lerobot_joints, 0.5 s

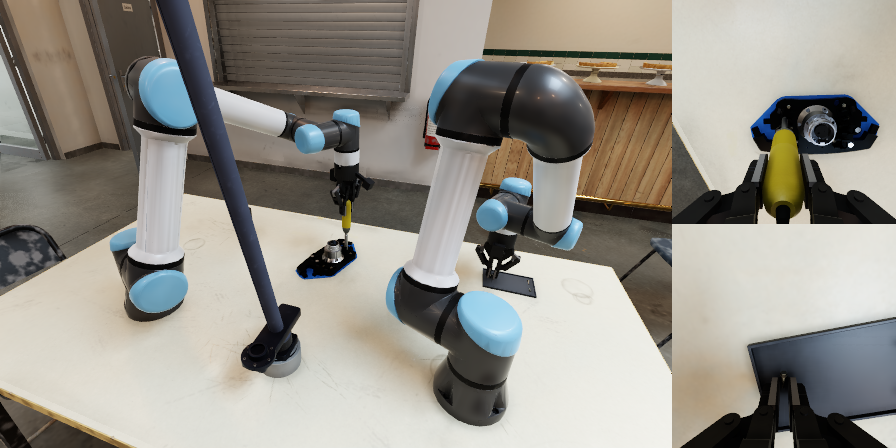R joints -25 11 131 142 90 167, 502 -477 31, 0 0 -100, -21 -98 0, 8. L joints 32 16 97 113 89 102, 477 -6 184, 1 -2 -100, -94 34 -2, 29. Camera -506 -309 682, 83 28 -48, 33 -94 1
{"right_j1.pos": -25.0, "right_j2.pos": 11.3, "right_j3.pos": 130.7, "right_j4.pos": 141.9, "right_j5.pos": 89.9, "right_j6.pos": 166.8, "right_grip.pos": 9, "left_j1.pos": 32.4, "left_j2.pos": 15.7, "left_j3.pos": 96.7, "left_j4.pos": 113.2, "left_j5.pos": 89.3, "left_j6.pos": 102.4, "left_grip.pos": 34}

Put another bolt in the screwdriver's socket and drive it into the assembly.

{"right_j1.pos": -25.0, "right_j2.pos": 11.6, "right_j3.pos": 131.2, "right_j4.pos": 142.8, "right_j5.pos": 89.9, "right_j6.pos": 166.9, "right_grip.pos": 11, "left_j1.pos": 32.4, "left_j2.pos": 15.9, "left_j3.pos": 97.3, "left_j4.pos": 114.0, "left_j5.pos": 89.5, "left_j6.pos": 102.4, "left_grip.pos": 23}
